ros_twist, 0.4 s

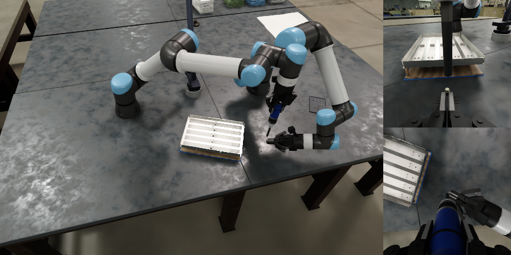R 520 246 288, 0 -1 -100, 9 100 -1, 38. L 534 270 65, -47 -83 -31, -87 50 -1, 2. Camera 1227 -321 1076, -65 16 -74, 24 97 0

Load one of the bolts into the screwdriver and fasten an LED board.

right_twist: {linear: {x: 0.000, y: 0.001, z: -0.001}, angular: {x: 0.00, y: 0.00, z: -0.02}}
right_gripper: {position: 0.000}
left_twist: {linear: {x: 0.001, y: -0.002, z: -0.001}, angular: {x: 0.00, y: 0.00, z: 0.00}}
left_gripper: {position: 0.000}
